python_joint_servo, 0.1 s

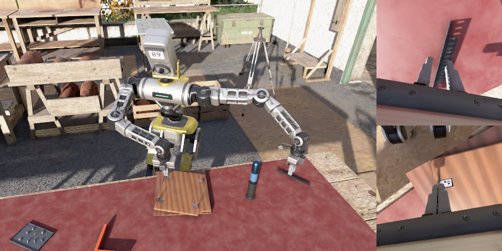R joints 79 -8 -99 72 -88 83 -108, 364 109 45, -18 -2 -98, -13 99 0, 0. L joints 57 102 -99 56 -58 61 -169, 143 738 44, -1 -1 -100, -92 40 1, 26. Torso joints 368. Base. Camera 1331 532 1005, -81 -25 -53, -30 95 0
right.servo_j([1.380, -0.134, -1.720, 1.251, -1.536, 1.445, -1.883])
right.gripper.move(0.000)
left.servo_j([0.998, 1.780, -1.730, 0.975, -1.019, 1.070, -2.942])
left.gripper.move(0.026)
torso.move(0.368)
base.move(0.000, 0.000, 0.000)

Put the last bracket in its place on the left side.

right.servo_j([1.394, -0.118, -1.738, 1.316, -1.585, 1.412, -1.819])
left.servo_j([0.998, 1.779, -1.729, 0.974, -1.019, 1.071, -2.942])
